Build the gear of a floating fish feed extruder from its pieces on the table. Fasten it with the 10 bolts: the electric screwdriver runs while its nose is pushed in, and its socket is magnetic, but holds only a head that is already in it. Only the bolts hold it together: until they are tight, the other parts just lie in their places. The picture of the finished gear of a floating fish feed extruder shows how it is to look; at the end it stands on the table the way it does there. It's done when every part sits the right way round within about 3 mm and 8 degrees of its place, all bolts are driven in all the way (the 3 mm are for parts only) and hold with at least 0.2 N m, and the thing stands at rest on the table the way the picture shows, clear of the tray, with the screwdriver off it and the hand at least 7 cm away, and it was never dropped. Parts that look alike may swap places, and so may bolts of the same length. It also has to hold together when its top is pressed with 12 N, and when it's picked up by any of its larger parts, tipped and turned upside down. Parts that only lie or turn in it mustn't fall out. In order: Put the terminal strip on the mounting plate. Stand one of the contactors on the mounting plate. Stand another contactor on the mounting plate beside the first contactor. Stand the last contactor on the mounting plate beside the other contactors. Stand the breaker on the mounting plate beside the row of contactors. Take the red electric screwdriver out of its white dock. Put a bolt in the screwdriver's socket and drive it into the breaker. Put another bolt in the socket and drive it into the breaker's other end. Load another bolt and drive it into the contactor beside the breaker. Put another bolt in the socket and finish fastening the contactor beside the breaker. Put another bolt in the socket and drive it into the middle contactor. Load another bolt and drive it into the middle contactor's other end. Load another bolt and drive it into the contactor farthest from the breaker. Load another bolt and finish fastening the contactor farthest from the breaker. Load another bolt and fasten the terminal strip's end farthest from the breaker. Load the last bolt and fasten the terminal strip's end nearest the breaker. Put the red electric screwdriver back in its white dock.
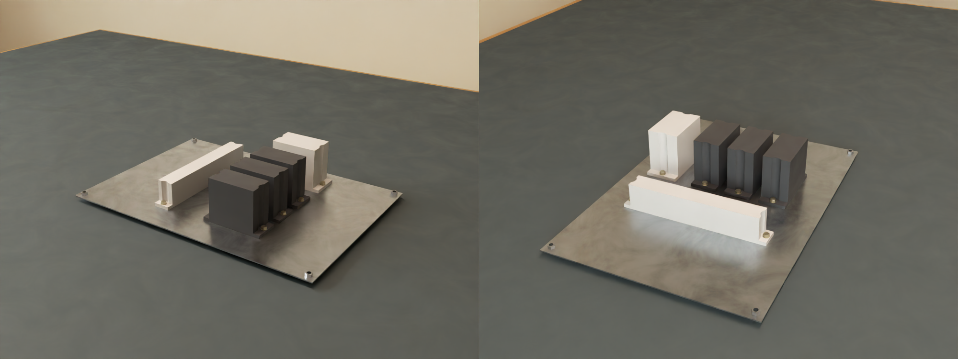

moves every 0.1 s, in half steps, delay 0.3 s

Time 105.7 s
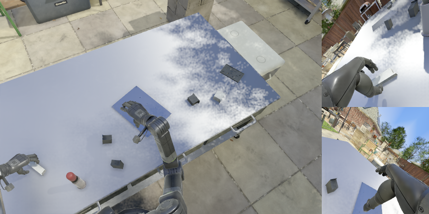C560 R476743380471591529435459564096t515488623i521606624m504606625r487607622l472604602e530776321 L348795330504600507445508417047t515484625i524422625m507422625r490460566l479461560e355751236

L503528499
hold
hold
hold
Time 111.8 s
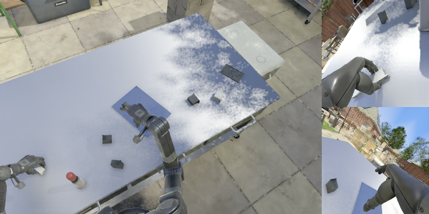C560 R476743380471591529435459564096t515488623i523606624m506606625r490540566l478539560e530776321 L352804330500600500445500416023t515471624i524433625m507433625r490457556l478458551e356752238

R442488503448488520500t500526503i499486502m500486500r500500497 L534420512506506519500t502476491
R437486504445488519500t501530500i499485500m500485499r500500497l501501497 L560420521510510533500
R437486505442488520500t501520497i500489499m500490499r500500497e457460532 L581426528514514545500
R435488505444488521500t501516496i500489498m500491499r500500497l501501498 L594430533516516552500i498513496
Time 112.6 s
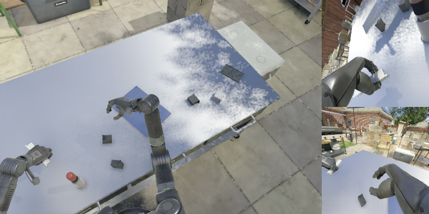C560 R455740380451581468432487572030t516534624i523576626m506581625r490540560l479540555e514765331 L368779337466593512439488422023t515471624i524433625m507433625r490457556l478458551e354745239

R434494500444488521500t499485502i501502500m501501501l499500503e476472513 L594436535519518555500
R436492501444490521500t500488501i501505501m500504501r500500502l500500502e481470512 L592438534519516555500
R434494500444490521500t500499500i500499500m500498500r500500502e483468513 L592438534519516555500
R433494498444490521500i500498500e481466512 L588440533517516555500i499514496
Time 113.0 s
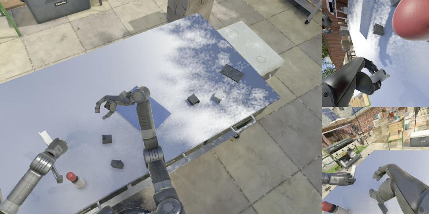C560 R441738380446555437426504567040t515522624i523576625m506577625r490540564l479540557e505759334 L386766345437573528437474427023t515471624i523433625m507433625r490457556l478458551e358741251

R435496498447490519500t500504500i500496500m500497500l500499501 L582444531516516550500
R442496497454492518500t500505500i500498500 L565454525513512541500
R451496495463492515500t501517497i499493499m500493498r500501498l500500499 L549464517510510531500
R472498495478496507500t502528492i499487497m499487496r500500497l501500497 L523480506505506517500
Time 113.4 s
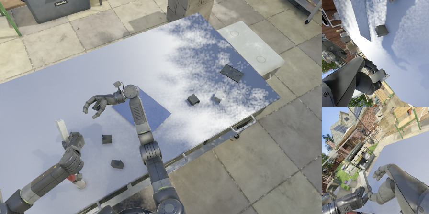C560 R428736380446518418419518556043t515518624i524576625m506576625r490540566l479540559e501752337 L403753353420541543442460429023t515471624i524433625m507433625r490457556l478458551e368735267

Rt502525492i499487497m499487496 L508490501
Rt499486503i501505501m500505502r500500502l500500502
Rr500500502l500500502
Ri501509502
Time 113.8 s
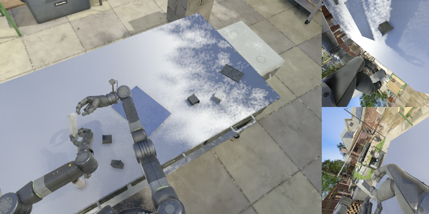C560 R420735379450495414415523548011t516540620i523565623m506566622r490540563l479539557e494747337 L411746356416523550445454430023t515471624i524433625m507433625r490457556l478458551e375730275

Rr500500501l500500501
hold
hold
hold
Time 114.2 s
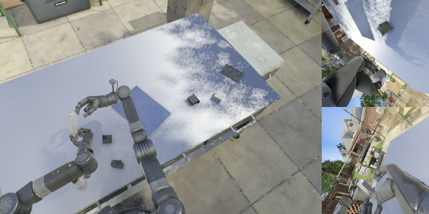C560 R420735379450495414415523548036t515522624i524573625m506573625r491540565l479539559e494747337 L411746356417523550445454430023t515471624i524433625m507433625r490457556l478458551e375730275

hold
R499496497
hold
hold
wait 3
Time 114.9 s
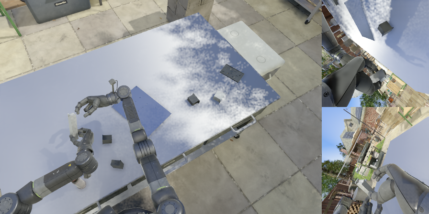C560 R420735379449496414416523548037t515520624i524573625m506573625r490540566l479539560e494747337 L411746356417524550445454430023t515471624i524433625m507433625r490457556l478458551e375730275

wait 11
R498498493
R490498482497500501500
R480498467497498501500
R473496457
R472494452
R475494455
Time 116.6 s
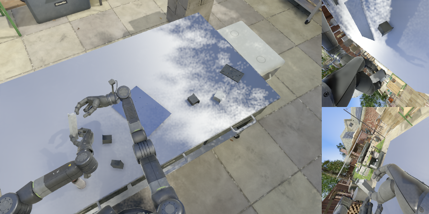C560 R419735378449495414415523548037t515520624i524573625m506573625r490540566l479539560e494748336 L411746356417524550445454430023t515471624i524433625m507433625r490457556l478458551e375730275

R481494464
R488496479
R497498490
hold
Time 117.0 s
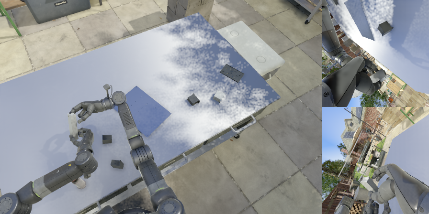C560 R414734370450494413415523547037t515520624i524573625m506573625r490540566l479539560e491755332 L411746356417524550445454430023t515471624i524433625m507433625r490457556l478458551e375730275

hold
Rt500503500i500499500m500499500
Rt500508500i500494500m500494500
Rt500513500i500488500m500489500
Rt500511500i500488500m500488500 Lt503476492
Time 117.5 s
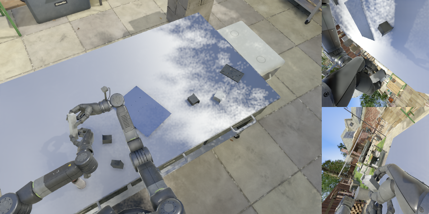C560 R412734368450494413415523547037t515520624i524573625m506573625r490540566l479539560e490756330 L411746356417524550445454430023t515471624i524433625m507433625r490457556l478458551e375730275

Rt500504499i499498500m500498500
Rt501512496i499496498m500496498r500500498l500500498 Lm499513495
Rt503523491i498491496m500492495r500500497
Rt503526490i498487496m499488495l501500497 Li498513496
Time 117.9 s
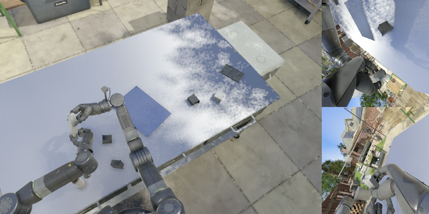C560 R413734368450494413415523547017t515531625i524563626m506563625r490540566l479539560e490756330 L411746356417524550445454430023t515471624i524433625m507433625r490457556l478458551e375730275

Rt503524490r500500497
Ri498486495m499488495r500500497l501501497 Lt503476492
Rt503524490
Rr499500497l500500498
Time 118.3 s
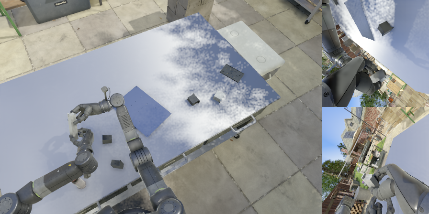C560 R413734368450494413415523547014t515534623i523563625m506563624r491540563l479539557e490756330 L411746356417524550445454430023t515471624i524434625m506433625r490457556l478458551e375730275

Rl500500498
Rr500501497l500500498
Rt502524490l500501498
Rr500501498l500501498
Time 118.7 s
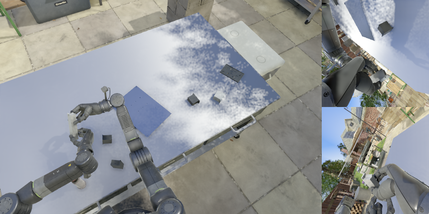C560 R412734368450494413415523547013t515534624i523563625m506562624r490540560l479540554e490756330 L411746356417524550445454430023t515471624i524433625m506433625r490457556l478458551e375730275

Rr499501499
Rl500501499
Rr500502499
hold
hold
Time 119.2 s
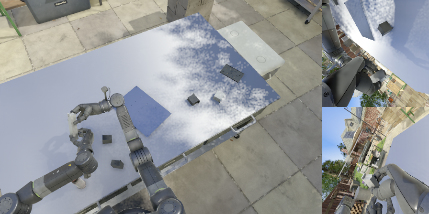C560 R412734368450494413415523547013t515534624i523563625m506562624r490542556l478542551e490756330 L411746356417524550445454430023t515471624i524433625m506433625r490457556l478458551e375730275

Lt502481494i498511497m500510496
Lt501493498i499504499m500504499
Lt500501500i500499500m500499500
Lt500501500
Lt500501500i500498500m500498500
Lt500502500i500498500m500498500
Lt500506500i500495500m500495500r500500501l500500501
Lt500509500i500493500m500493500r500501504l500500503
Lt500507500i500494500m500495500r500503505l500501503
Li500498500r500502506l501502505
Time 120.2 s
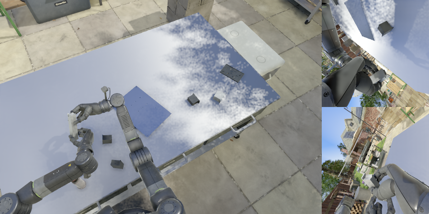C560 R413734368450494413415523547013t514534624i523563625m506563624r490543556l478542551e490756330 L411746356417524550445454430029t515474624i524430625m507430625r490457556l478458551e375730275

L503498497r500500504l500501503
L520494486r500500504l500500503e507492509
L541486474l500500502
L549474462502496494500r500500503l501501503
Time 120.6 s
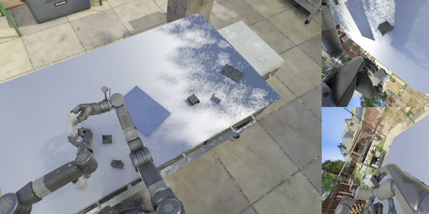C560 R413734368450494413415523547013t514534624i523563625m506563624r490543556l478542551e490756330 L411746356417524550445454430044t515482624i524424625m507424625r490460561l478460555e375730275

L539462456505492487500
R503498499 L492450461509486474500r500500501
R506500500503500497500 L438444470514480460500
R520508509516500491500 L400442476517476453500
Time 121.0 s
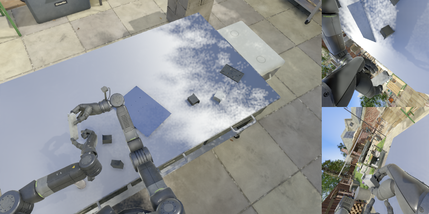C560 R412734368450494413415523547013t514534624i523563625m506563624r490543556l478542551e490757330 L417744352417524550445455430044t515483624i524424625m507424625r490460565l479460558e378729277

R538516520529498483500e542478532 L394442476518474449500
R561524532540496476500e563468543 L395446472518474449500
R574530537546496472500 L399454469518474449500
R580532538551496469500 L401466463518474449500
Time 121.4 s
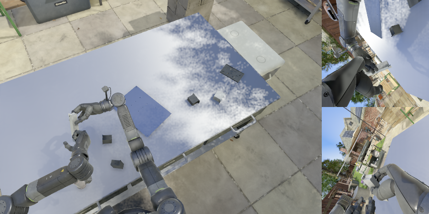C560 R414735369450499413416523548013t514534624i523563625m506563624r490543556l478542551e492756331 L409735346419540543445474420044t515483624i524424625m507424625r490460566l479461560e371729272

R578534538554496468500 L403478456518474449500
R576532537554496468500 L406492448518474447500e456530415
R576534537551496469500 L409504445518474449500
R574532537551496469500 L412516437518472449500
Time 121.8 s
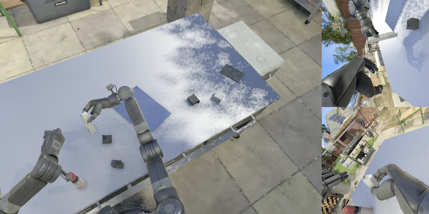C560 R427742376455533417419523553013t514534624i523563625m506563624r490543556l478542551e503751339 L389727340431563535456502410044t515483624i524424625m507424625r490460566l479461560e360733259

R576534537554496468500 L414526430518472449500
R575536535554496468500 L420536425518474449500
R573538534552496467500 L423544424517476451500
R573540534551496469500 L427548424515476452500
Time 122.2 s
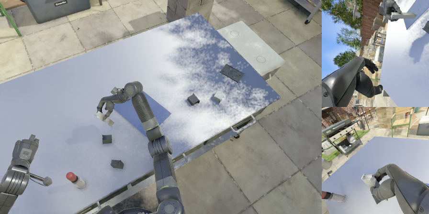C560 R443751385468569434422521559013t514534624i523562625m506563624r490543556l478542551e514748342 L372729329451581533478526406044t515483624i524424625m507424625r490460566l479461560e352740240

R572540536553496470500 L432546428514478454500
R576542537554496468500 L448536444513482464500
R577540535554496468500 L463526460509486475500
R577546535551496469500 L482514479504492489500
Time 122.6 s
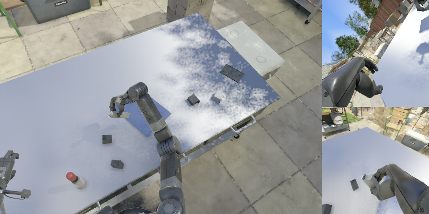C560 R458759393488592463425515564013t514534624i523562625m506563624r490543556l478542551e525749342 L357738315475589537505539408044t515483624i524424625m507424625r490460566l479461560e349748215

R579554536551496469500
R576562537549498470500 L501498498500500500500
R573568534543498473500
R555574525533498480500 L501498498
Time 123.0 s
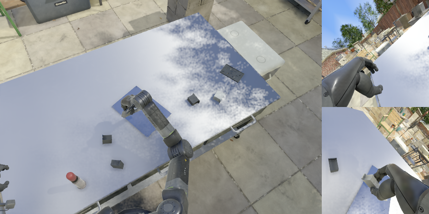C560 R474768401509600498425508566013t514534624i523562625m506563624r490543556l478542551e538752338 L350744306488591541522542412044t515483624i524424625m507424625r490460566l479461560e351749199

R535576514521498488500t502523491
R517572506510498495500
R506564500i499487496
R501546498
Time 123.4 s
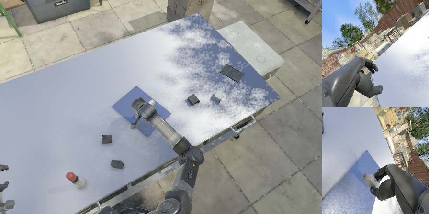C560 R488781409527592527425503567013t514534624i523562625m506563624r490543556l478542551e550757332 L350744306489591541522542412044t515483624i524424625m507424625r490460566l479461560e351749198

R499528497
R501512498
R501508498
hold
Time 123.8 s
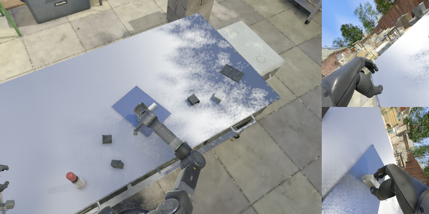C560 R490794410529591531425502566013t514534624i524562625m506563625r490543556l478542551e552761328 L350744307488591541522542412044t515483624i524424625m507424625r490460566l479461560e351749198

R501500498
hold
hold
hold
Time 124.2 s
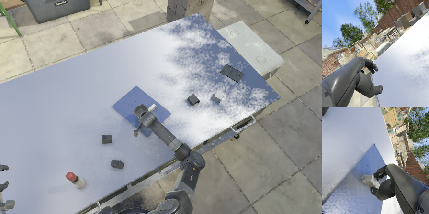C560 R490797410529591531425502566013t514534624i524562625m506563625r490543556l478542551e551762327 L350744306488591541522542412044t515483624i524424625m507424625r490460566l479461560e351749198

Rt503524491
hold
hold
Rt503524490
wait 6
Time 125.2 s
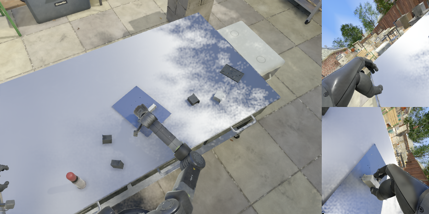C560 R490797410529591531425502566013t514534624i524562625m506563625r490543556l478542551e551762327 L350744306488591541522542412044t515483624i524424625m507424625r490460566l479461560e351749198

hold
hold
hold
hold
Rt504524490
hold
Ri498487495
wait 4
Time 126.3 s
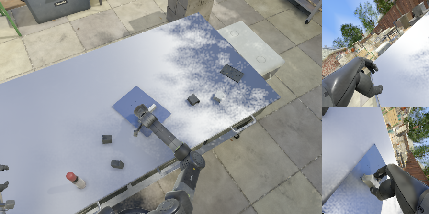C560 R490797410529591531425502566013t514534624i524562625m506563625r490543556l478542551e551762327 L350744306488591541522542412044t515483624i524424625m507424625r490460566l479461560e351749198

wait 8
Rt504524491
hold
hold
hold
hold
hold
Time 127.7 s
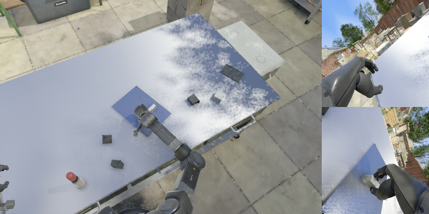C560 R490797410529591531425502566013t515534624i524562625m506562624r490543556l478542551e551762327 L350744306488591541522542412044t515483624i524424625m507424625r490460566l479461560e351749198

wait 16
Rt503524490
hold
hold
hold
hold
hold
R501500498503502499500
R499506496507502498500
R498510495506502500500
R499508496504502499500
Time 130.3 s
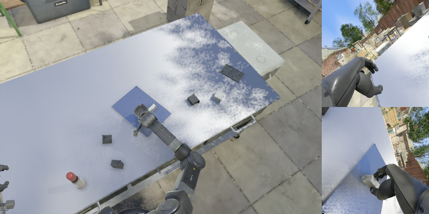C560 R490797410529591531425502566013t515534624i524562625m506562624r490543556l478542551e551762327 L350744306488591541522542412044t515483624i524424625m507424625r490460566l479461560e351749198

R501506498
R501506498
R501506498t504524490
R501504498
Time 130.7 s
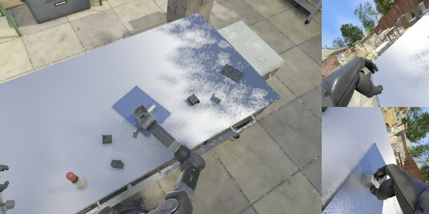C560 R490799410530589533426500567013t515534624i524562625m506562624r490543556l478542551e551763326 L350744306488591541522542412044t515483624i524424625m507424625r490460566l479461560e351749198

R503504499
R503504499500500500500
hold
hold
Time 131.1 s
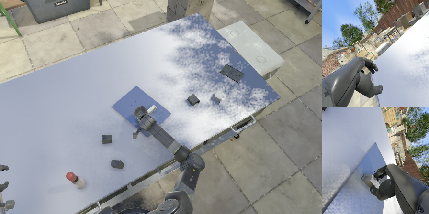C560 R490800410530589534426500567013t514534624i524562625m506562624r490543556l478542551e551764326 L350744306488591541522542412044t515483624i524424625m507424625r490460566l479461560e351749198

hold
Rt504523491i497487495m500488495
hold
hold
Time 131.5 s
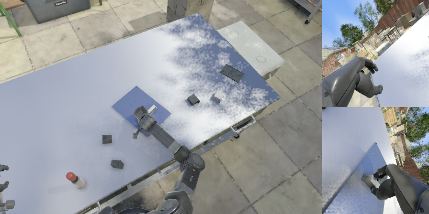C560 R490800410530589534426500567010t515536623i524560624m506561624r490543556l478542551e551764326 L350744306488591541522542412044t515483624i524424625m507424625r490460566l479461560e351749198

hold
R501500498
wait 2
Ri499488496
Rt503522491
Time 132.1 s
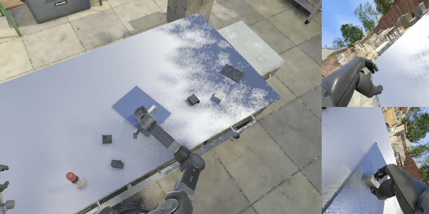C560 R490800410530589534426500567008t515537623i522559624m506561624r490543556l478542551e551764326 L350744306488591541522542412044t515483624i524424625m507424625r490460566l479461560e351749198

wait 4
Rt503521492
hold
Ri499489496
Rt503520492
Ri499490496
Rt503519493m499490496
hold
Rt503518493
Ri498491497
Rm500491496
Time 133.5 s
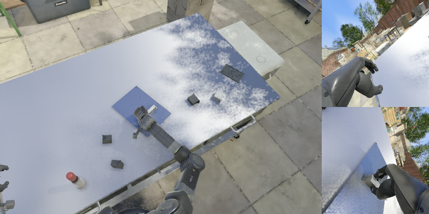C560 R490800410530589534426499567008t515536623i524559624m506560624r490543556l478542551e551764326 L350744306488591541522542412044t515483624i524424625m507424625r490460566l479461560e351749198

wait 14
Rt502518494i499491497
hold
hold
Rt502517494
Rt502516494i499492497
Rt502514494m499492496
Rt502514495i499493498
hold
Rt502518493i499491497m500490496
Rt503519493
Rt503520493i499490497
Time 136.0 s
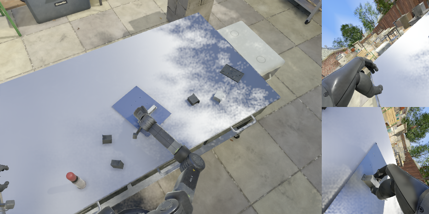C560 R490800410530589534426499567009t514536624i523559625m506560624r490543556l478542551e551764326 L350744306488591541522542412044t515483624i524424625m507424625r490460566l479461560e351749198

Rt502519493m499489495
Rt502518493
Rt502516494i499492497m499490496
Rt502515495m500491496
Rt502514495i499493497m500492496
Rt502513496
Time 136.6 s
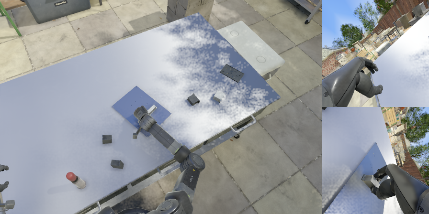C560 R490800410530589534426499567009t514536624i524559625m506560625r490543556l478542551e551764326 L350744306488591541522542412044t515483624i524424625m507424625r490460566l479461560e351749198

Rt501510497i499495499m500494498
Rt500504499i500498500m500498499
Rt500499500i500501500m500501500
Rm500501500
Rt500499500i500502500m500502500
Rt500498500i500502500m500503500
Rt500494500i500505500m500505500r500500501l500500501
